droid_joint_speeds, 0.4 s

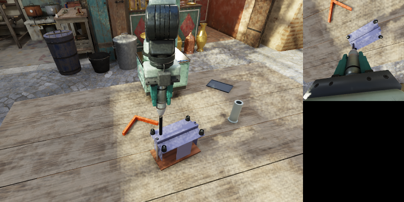R joints 11 28 -5 99 3 53 -10, 468 -158 299, 0 0 -100, 13 99 -1, 33. Camera 873 -291 618, -77 20 -60, 27 96 -3

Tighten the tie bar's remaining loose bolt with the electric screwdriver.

[0.06, 0.04, -0.01, -0.04, 0.01, 0.00, -0.06, 1.00]
